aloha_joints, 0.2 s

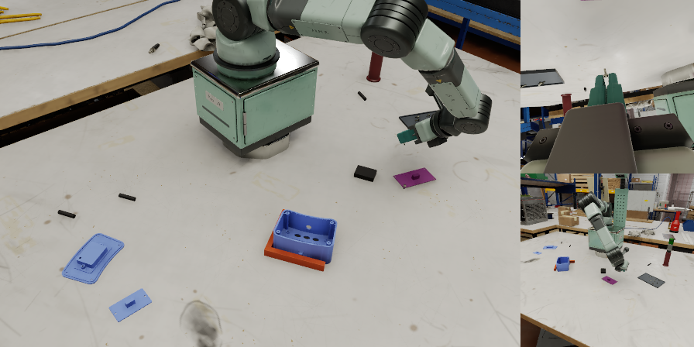R joints -9 75 36 83 -12 67 46, 301 263 58, -71 3 -70, -7 -100 3, 6. Camera 875 -688 816, -59 48 -65, 63 78 0
[-0.157, 1.313, 0.632, 1.457, -0.203, 1.167, 0.802, 0.07]

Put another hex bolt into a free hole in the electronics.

[-0.065, 1.397, 0.652, 1.360, -0.158, 1.318, 0.757, 0.04]
